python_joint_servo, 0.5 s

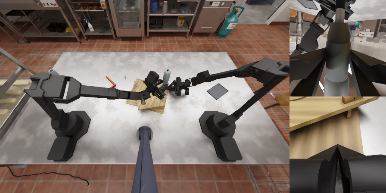R joints 30 13 134 97 34 -133, 343 -179 779, 17 73 -67, 97 -23 -1, 0. L joints 78 24 95 -125 28 -42, 266 -125 954, 56 -81 -19, 81 58 -8, 29. Head 0 60. Camera -93 0 1412, 50 0 -87, 0 -100 0
right.servo_j([0.520, 0.226, 2.343, 1.685, 0.585, -2.327])
right.gripper.move(0.000)
left.servo_j([1.362, 0.424, 1.651, -2.185, 0.487, -0.739])
left.gripper.move(0.029)
head.move(0.001, 1.046)

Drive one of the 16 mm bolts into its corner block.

left.servo_j([1.362, 0.429, 1.652, -2.195, 0.490, -0.731])
left.gripper.move(0.019)
